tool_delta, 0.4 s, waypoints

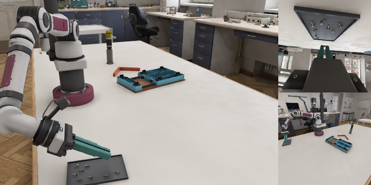R -87 377 516, 82 53 21, -25 0 97, 6. Camera 1186, 0 38 93, 100 0 0

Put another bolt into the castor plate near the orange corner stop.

R444537574481512487498
